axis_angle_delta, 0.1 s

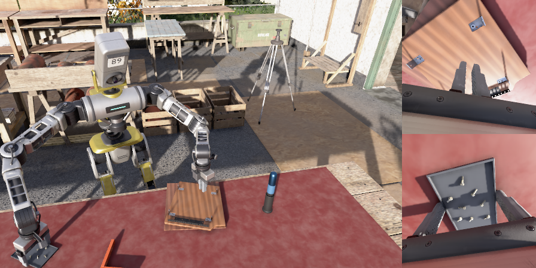R 468 -483 15, -11 -9 -99, 62 -78 0, 96. L 554 223 92, 0 1 -100, 99 12 0, 12. Base. Camera 1394 -281 1005, -73 43 -53, 50 86 0

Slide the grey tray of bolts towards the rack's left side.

right position: -0.6 1.8 0.0; rotation: 0.57 0.36 -0.74 0.2; gripper: 8.6
left position: 0.0 0.0 0.0
base: 0.0 0.0 0.0
